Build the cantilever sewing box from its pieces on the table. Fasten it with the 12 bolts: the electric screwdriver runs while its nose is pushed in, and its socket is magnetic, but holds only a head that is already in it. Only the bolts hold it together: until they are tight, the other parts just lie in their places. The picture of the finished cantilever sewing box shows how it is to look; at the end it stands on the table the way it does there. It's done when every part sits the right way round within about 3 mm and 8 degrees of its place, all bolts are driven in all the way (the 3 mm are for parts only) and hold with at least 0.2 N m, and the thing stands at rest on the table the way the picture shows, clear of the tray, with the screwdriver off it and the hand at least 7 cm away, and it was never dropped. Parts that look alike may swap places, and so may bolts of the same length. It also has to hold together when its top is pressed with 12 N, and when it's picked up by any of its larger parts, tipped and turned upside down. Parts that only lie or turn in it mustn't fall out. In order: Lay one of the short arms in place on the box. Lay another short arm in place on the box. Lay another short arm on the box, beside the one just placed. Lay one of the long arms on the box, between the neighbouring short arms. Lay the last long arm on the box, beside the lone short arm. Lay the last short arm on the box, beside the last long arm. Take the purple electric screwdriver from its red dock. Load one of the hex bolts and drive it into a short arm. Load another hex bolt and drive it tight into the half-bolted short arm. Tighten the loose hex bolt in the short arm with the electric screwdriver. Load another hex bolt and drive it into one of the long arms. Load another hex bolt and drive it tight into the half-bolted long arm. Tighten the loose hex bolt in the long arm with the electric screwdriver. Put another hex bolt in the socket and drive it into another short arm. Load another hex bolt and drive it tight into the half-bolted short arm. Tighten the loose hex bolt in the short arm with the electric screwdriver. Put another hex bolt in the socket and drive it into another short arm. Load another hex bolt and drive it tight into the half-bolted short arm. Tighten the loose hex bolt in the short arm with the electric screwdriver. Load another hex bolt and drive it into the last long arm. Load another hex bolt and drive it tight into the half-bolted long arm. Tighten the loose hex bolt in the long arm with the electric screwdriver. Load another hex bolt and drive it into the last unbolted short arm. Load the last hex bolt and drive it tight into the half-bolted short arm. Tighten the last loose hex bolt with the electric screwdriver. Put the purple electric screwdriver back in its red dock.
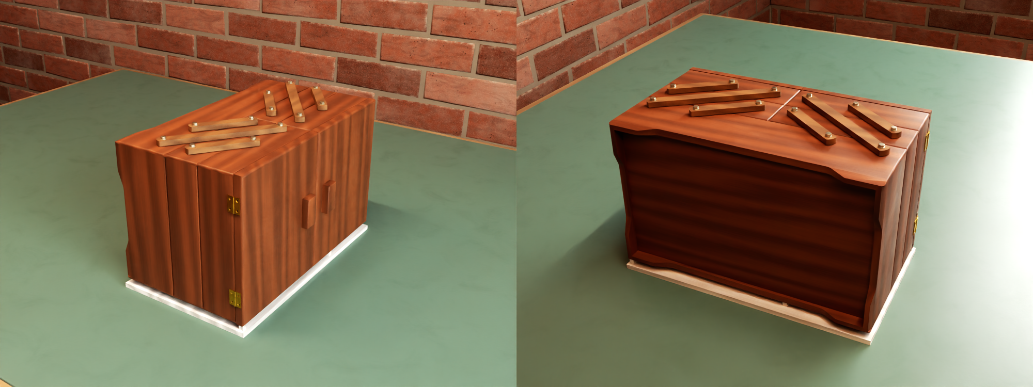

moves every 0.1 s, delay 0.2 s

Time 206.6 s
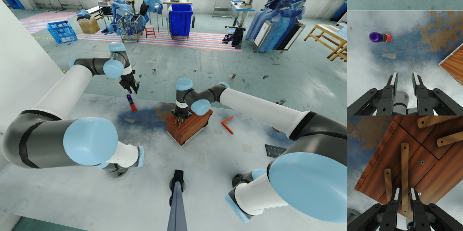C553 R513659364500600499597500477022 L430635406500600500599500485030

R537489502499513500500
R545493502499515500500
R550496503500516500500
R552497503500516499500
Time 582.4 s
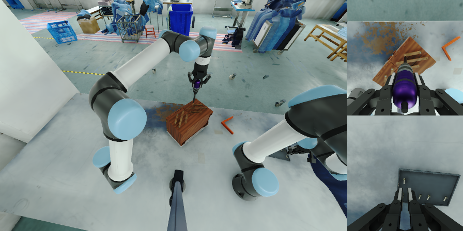C553 R705702321500600501401500515009 L537618401498600499599501485036

hold
hold
hold
hold
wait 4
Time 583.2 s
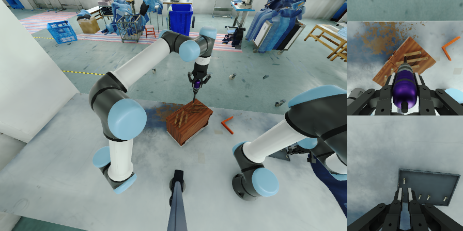C553 R705702321500600501401500515009 L537618401498600499599501485036

hold
hold
hold
hold
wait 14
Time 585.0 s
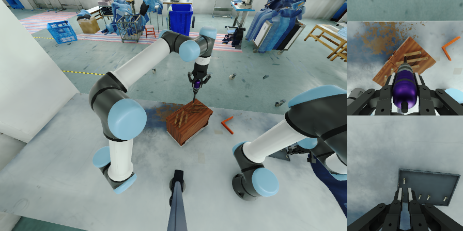C553 R705702321500600501401500515009 L537618401498600499599501485036

hold
hold
hold
hold
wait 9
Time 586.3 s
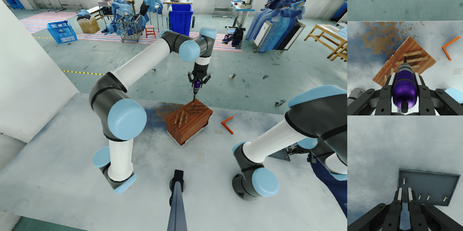C553 R705702321500600501401500515009 L537618401498600499599501485036

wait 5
R500501500
R500503500500502500500 L500503500
R500506499500504500500 L500508501
R499507498500505500500 L499508501
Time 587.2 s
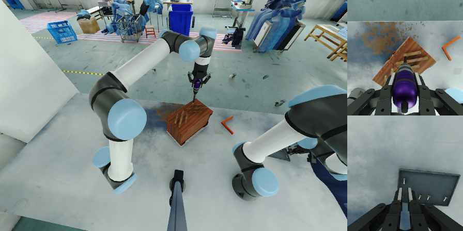C553 R705702321500600501401500515009 L537618401499600499599501485036

R499508497500504500500 L499505500
R500508498500503500500
R500507500 L500500500
R501504500
